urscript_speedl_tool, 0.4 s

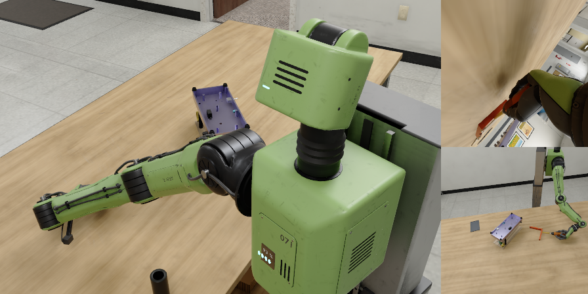R -358 892 1023, 84 20 51, -54 37 76, 20, tips 16 28 124, 24 63 125, 7 65 125, -10 43 56. Base. Camera 937, -2 58 81, 100 4 0

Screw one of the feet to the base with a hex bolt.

speedl(in_tool([0.000, 0.000, 0.006, -0.01, 0.00, 0.05]), a=5)
rq_move(240)
set_thumb([0.000, 0.000, 0.000])
set_index([0.000, 0.000, 0.000])
set_middle([0.000, 0.000, 0.000])
set_ring([0.000, 0.000, 0.000])
set_base([0.000, 0.000, 0.000])
